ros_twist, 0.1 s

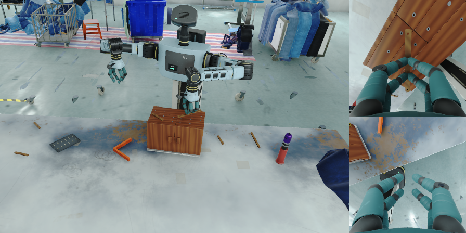R 403 -288 1061, 0 1 -100, -1 -100 -1, 16, tips 19 -16 131, 19 16 131, -19 16 131, -19 -16 131. L 463 194 1000, 0 0 -100, -64 -77 0, 0, tips 19 6 129, 19 -6 129, -19 -6 130, -19 6 129. Base. Camera 1716 541 1832, -78 -27 -56, -36 93 5

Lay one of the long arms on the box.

right_twist: {linear: {x: -0.003, y: 0.006, z: 0.008}, angular: {x: 0.00, y: 0.00, z: 0.00}}
right_gripper: {position: 0.016}
right_thumb: {thumb_x: 0.000, thumb_y: 0.000, thumb_z: 0.000}
right_index: {index_x: 0.000, index_y: 0.000, index_z: 0.000}
right_middle: {middle_x: 0.000, middle_y: 0.000, middle_z: 0.000}
right_ring: {ring_x: 0.000, ring_y: 0.000, ring_z: 0.000}
left_twist: {linear: {x: 0.000, y: 0.000, z: 0.000}, angular: {x: 0.00, y: 0.00, z: 0.00}}
left_gripper: {position: 0.000}
left_thumb: {thumb_x: 0.000, thumb_y: 0.000, thumb_z: 0.000}
left_index: {index_x: 0.000, index_y: 0.000, index_z: 0.000}
left_middle: {middle_x: 0.000, middle_y: 0.000, middle_z: 0.000}
left_ring: {ring_x: 0.000, ring_y: 0.000, ring_z: 0.000}
cmd_vel: {linear: {x: 0.000, y: 0.000}, angular: {z: 0.00}}
